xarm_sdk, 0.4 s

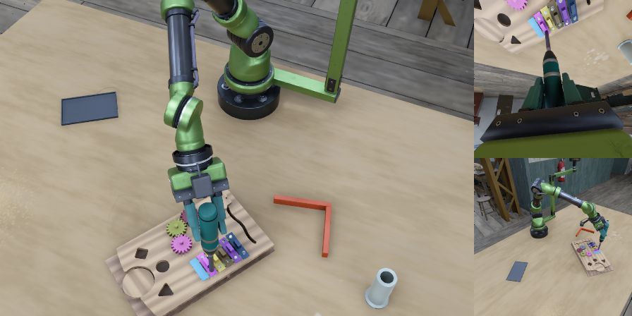R 520 149 194, 42 39 -82, -68 73 0, 37. Camera 936 397 993, -57 -26 -78, -42 91 0
arm.set_servo_cartesian([519.7, 148.8, 193.9, -180.0, 34.6, -137.1])
arm.set_gripper_position(333)

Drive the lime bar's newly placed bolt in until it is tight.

arm.set_servo_cartesian([521.0, 149.5, 195.4, -180.0, 34.3, -153.2])
arm.set_gripper_position(2)
